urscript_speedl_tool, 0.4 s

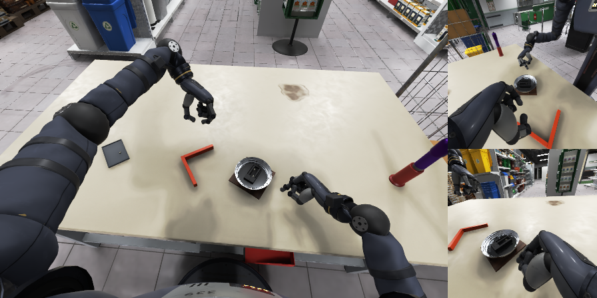R 190 550 256, -67 73 15, 13 -8 99, 0, tips 21 44 80, 17 47 124, 6 43 74, -10 40 66, -22 39 59. L -82 433 431, -11 89 -45, -97 -1 22, 9, tips 17 -29 106, 18 -64 108, 6 -43 74, -10 -40 66, -21 -39 59. Base. Camera 1360, 0 80 60, 100 0 0

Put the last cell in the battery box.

speedl(in_tool([0.000, 0.000, 0.000, 0.00, 0.00, 0.00]), a=5) # right
rq_move(255) # right
set_thumb([0.000, 0.000, 0.000]) # right
set_index([0.000, 0.000, 0.000]) # right
set_middle([0.000, 0.000, 0.000]) # right
set_ring([0.000, 0.000, 0.000]) # right
set_little([0.000, 0.000, 0.000]) # right
speedl(in_tool([0.044, 0.119, 0.039, -0.10, 0.66, -1.03]), a=5) # left
rq_move(230) # left
set_thumb([0.000, 0.000, 0.000]) # left
set_index([0.000, 0.000, 0.000]) # left
set_middle([0.000, 0.000, 0.000]) # left
set_ring([0.000, 0.000, 0.000]) # left
set_little([0.000, 0.000, 0.000]) # left
set_base([0.000, 0.000, 0.000])
